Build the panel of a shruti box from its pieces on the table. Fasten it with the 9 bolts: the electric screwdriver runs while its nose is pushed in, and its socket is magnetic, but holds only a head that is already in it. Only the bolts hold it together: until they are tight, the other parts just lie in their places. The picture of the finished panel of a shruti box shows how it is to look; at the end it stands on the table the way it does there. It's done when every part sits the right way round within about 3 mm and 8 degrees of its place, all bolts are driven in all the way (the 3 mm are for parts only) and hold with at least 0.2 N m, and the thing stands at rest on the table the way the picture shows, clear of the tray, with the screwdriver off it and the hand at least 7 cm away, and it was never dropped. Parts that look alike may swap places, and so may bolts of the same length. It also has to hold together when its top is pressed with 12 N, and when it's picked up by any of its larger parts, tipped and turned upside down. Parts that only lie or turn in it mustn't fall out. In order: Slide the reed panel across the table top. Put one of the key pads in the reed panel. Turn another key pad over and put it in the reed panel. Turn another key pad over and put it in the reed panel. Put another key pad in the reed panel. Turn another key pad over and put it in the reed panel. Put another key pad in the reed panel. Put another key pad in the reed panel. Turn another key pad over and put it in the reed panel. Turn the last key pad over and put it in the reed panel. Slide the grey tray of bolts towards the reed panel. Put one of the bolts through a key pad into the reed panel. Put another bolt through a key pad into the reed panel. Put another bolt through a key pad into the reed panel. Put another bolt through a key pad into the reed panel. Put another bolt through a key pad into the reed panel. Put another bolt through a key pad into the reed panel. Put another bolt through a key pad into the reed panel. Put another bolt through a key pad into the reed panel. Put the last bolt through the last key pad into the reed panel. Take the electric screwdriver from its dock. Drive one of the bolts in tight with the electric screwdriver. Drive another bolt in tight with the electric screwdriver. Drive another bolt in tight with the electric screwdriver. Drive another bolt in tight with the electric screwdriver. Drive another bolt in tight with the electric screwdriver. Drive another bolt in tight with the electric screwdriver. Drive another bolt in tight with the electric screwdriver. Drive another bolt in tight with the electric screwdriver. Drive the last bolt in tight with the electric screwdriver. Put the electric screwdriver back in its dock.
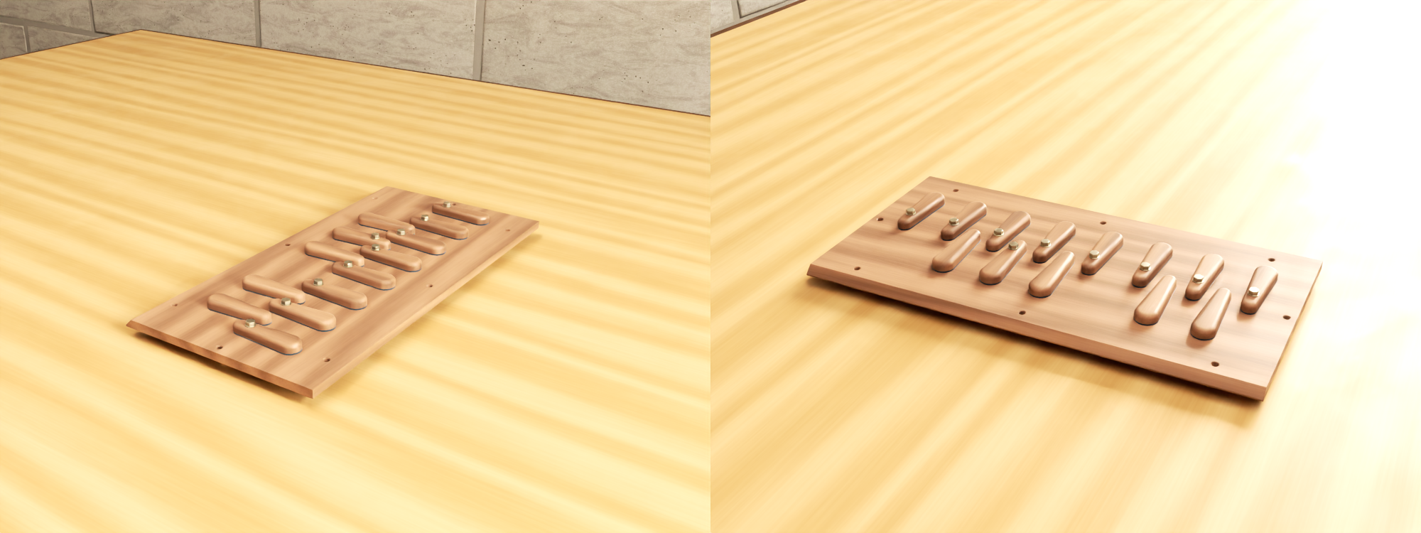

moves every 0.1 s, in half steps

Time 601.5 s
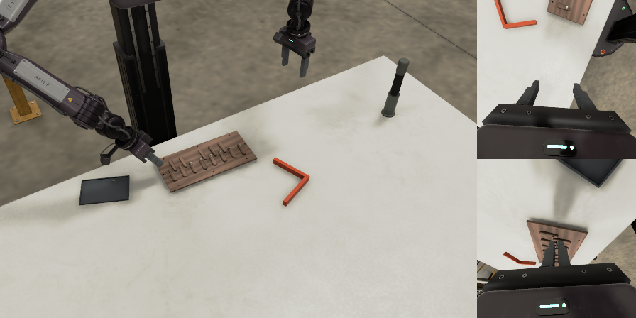C547 R443771497555582517445520581006e349665496 L544725553500600500435500576068e556627620

R573508518554516478500
R542522513532508489500
R516528506515504495500
R504526503
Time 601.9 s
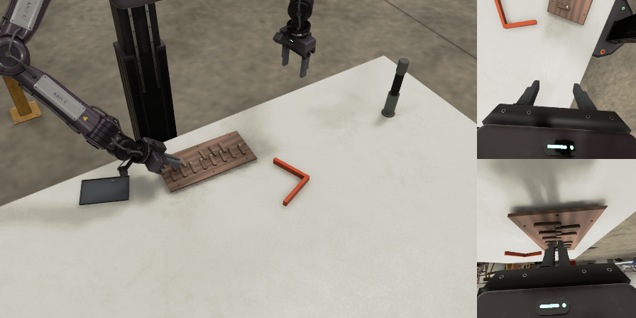C547 R454774500565568534453501588006e359673497 L544726553500600500435500576068e556627620

hold
R498502501
hold
hold
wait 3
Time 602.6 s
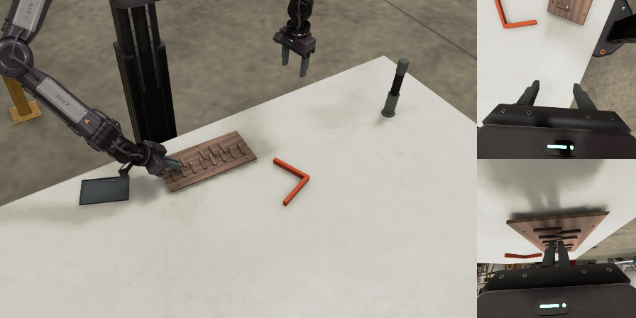C547 R454777500565568534454500589006e360674497 L544726553500600500435500576068e556627620

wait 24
R499502503
R499506503
R498506501501500502500
R498504501
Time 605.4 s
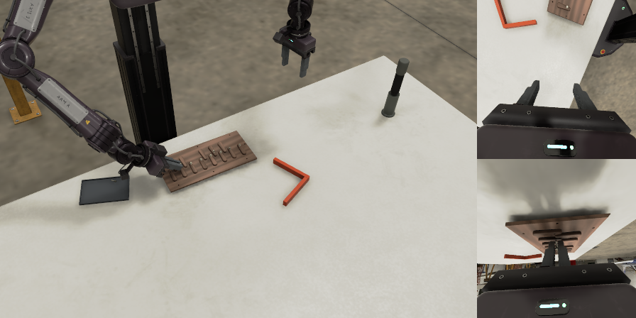C547 R455778500565568534454500589006e361675497 L544726553500600500435500576068e556627620

hold
R498500501
R498500501
R498502501
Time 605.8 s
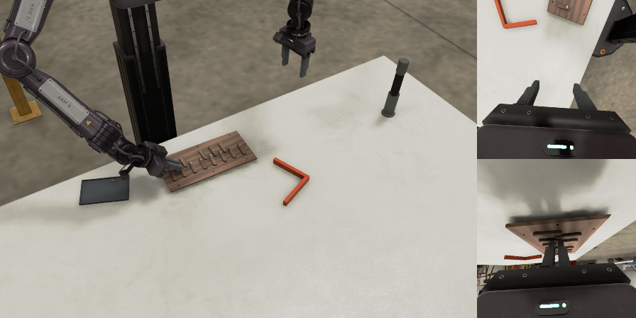C547 R455778500565568534454500589006e361675497 L544726553500600500435500576068e556627620

hold
R498502501
hold
hold
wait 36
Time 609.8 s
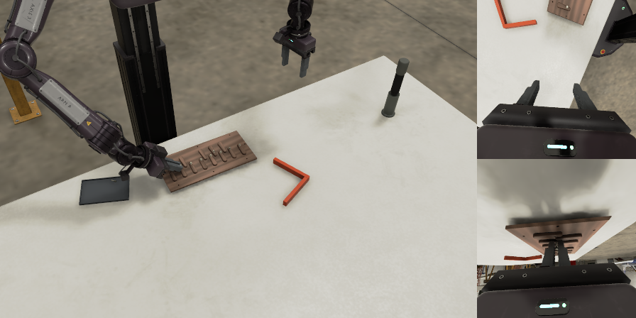C547 R455779500565568534454500589006e361675498 L544726553500600500435500576068e556627620

R498500501499500498514
R498500501499500498506
R499498503500500500500
R499498503
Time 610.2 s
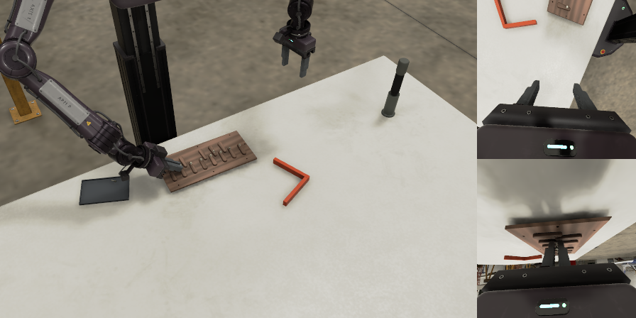C547 R455779500565568534454500589006e361676498 L544726553500600500435500576068e556627620

hold
hold
R498498501
R498488501
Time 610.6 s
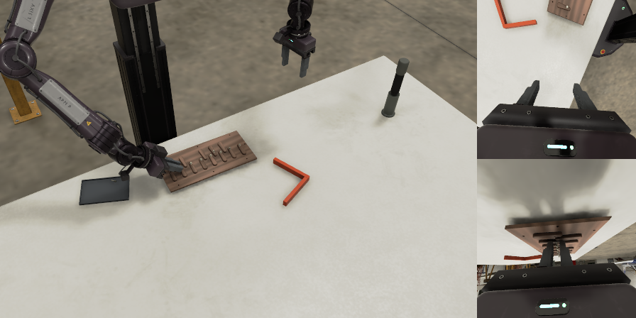C547 R455779500565568534454500589012e361675498 L544726553500600500435500576068e556627620

R498472501
R486456498503502510503
R466446494507506523500e474454479
R440464491515514549500
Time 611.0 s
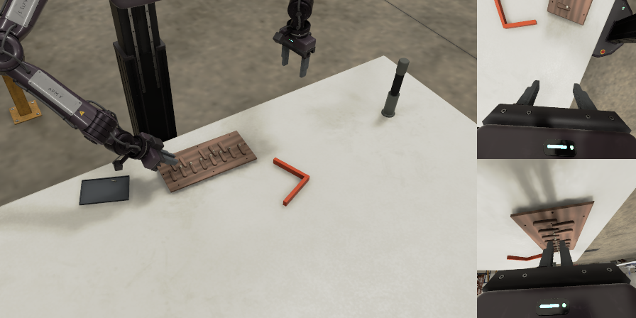C547 R450769499557575534458491590012e356669495 L544725553500600500435500576068e556627620

R415494490518522574500
R403510487513528587503
R397512485508532590495
R391510481500536591500
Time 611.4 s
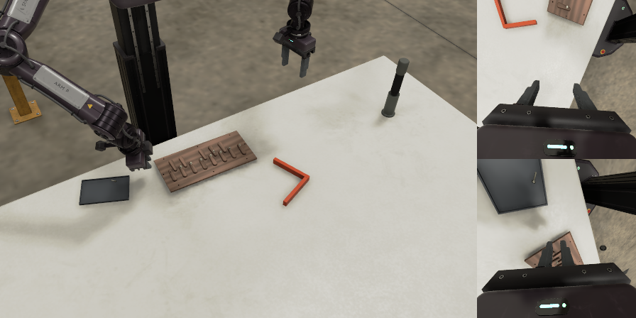C547 R428771495509594534495466594015e361664490 L544726553500600500435500576068e556627620

R390508480491536591500e581504479
R394506482482534587504e598494477
R401506483476532583500e615488480
R423514484476524565500e607496493
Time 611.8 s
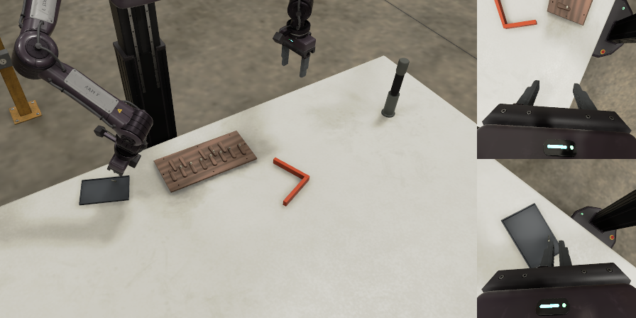C547 R408773492463589527532485594009e380663486 L544725553500600500435500576068e556626620

R453528485482512540500e581512507
R475534494491506518500
R489534501
R496522500
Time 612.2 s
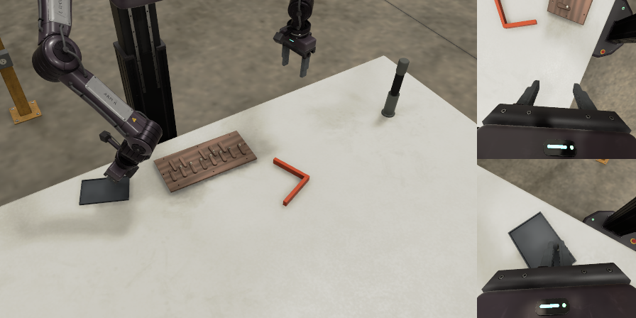C547 R402779490448583522540500592009e391667488 L544726553500600500435500576068e556627621

R498508501
hold
hold
hold
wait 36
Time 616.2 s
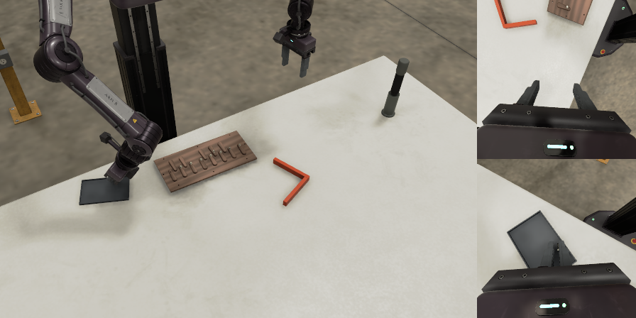C547 R402781490448583522539500592009e392667488 L544726553500600500435500576068e556627621

R501502502
R504506503500502500500
R502510504
R499512503
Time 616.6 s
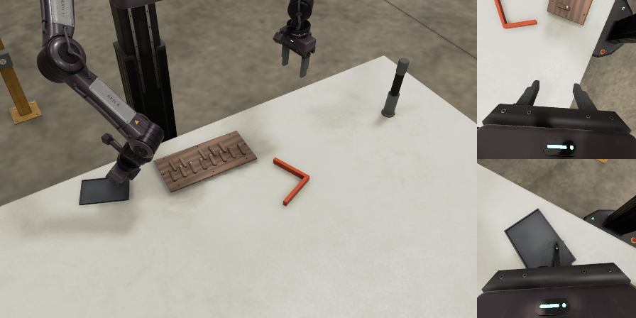C547 R403782490449583523540500592009e393669489 L544726553500600500435500576068e556627621

R496510502
R498508501
hold
hold
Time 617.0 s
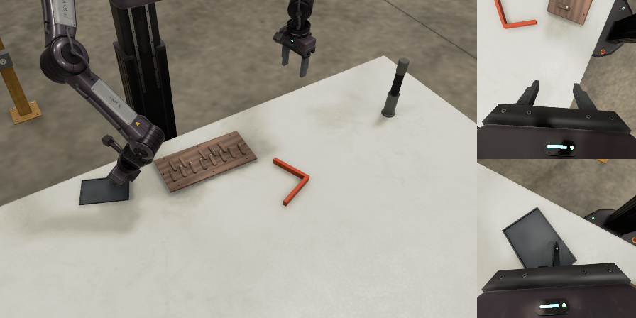C547 R403784490448583523540500592009e395670490 L544725554500600499435500576068e556627620

R498502501500500500491
hold
hold
hold
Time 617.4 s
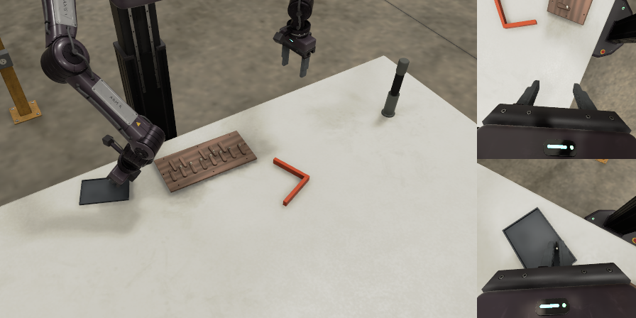C547 R403784490448582523540500592008e395670490 L544726554500600500435500576068e556627620

hold
hold
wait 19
R496494502
R496478502
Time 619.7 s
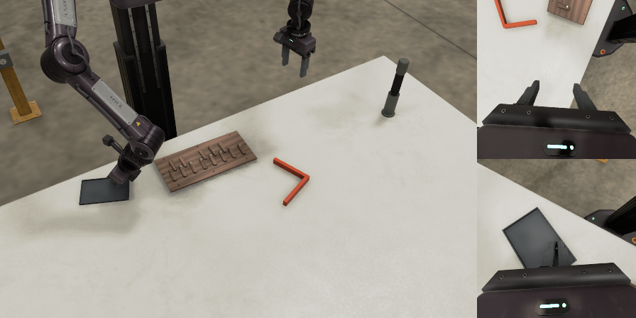C547 R403783490448582523540500592006e394670490 L544726554500600500435500576068e556627620

R505458502502498495500e481468480
R520444504507494483500e472446469
R537450507516486464500
R559474512523476438500
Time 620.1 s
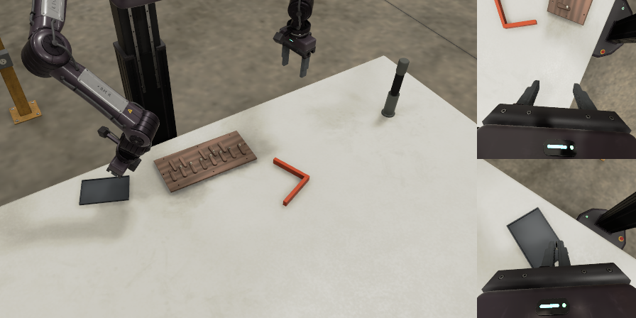C547 R408773491459588525534489593006e386659484 L544726553499600500435500576068e556627620

R573492514524466422500
R581498512518462413500
R586498512510464411500
R588496511500464409500
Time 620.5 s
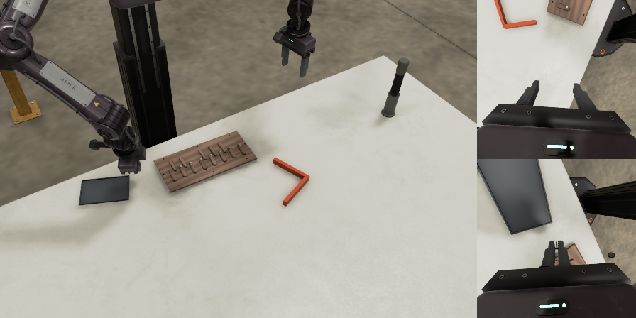C547 R426772493510594534492467594006e366656485 L544725553500600500435500576068e556627620

R585494510491466409500e444510522
R581492507483470410500
R565500506481478425500
R542512504485486450500
